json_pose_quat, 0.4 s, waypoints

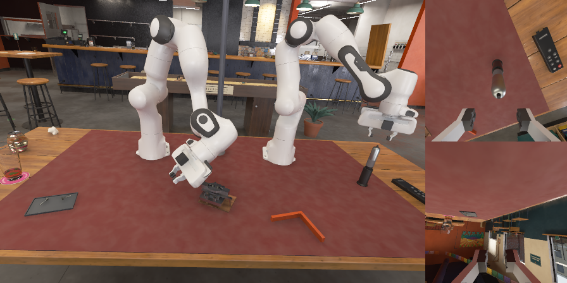R 490 -184 143, 32 -74 -59, 90 44 -6, 23. L 273 708 257, -1 0 -100, 50 87 0, 55. Camera 1167 -93 597, -91 5 -41, 3 100 6
{"right": {"position": [0.490, -0.184, 0.143], "rotation": [0.369, 0.459, 0.765, -0.261], "gripper": 0.023}, "left": {"position": [0.273, 0.708, 0.257], "rotation": [0.004, -0.260, -0.966, 0.001], "gripper": 0.055}}

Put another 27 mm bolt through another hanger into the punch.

{"right": {"position": [0.508, -0.321, 0.146], "rotation": [0.191, 0.426, 0.866, -0.181], "gripper": 0.017}, "left": {"rotation": [0.004, -0.259, -0.966, 0.000]}}
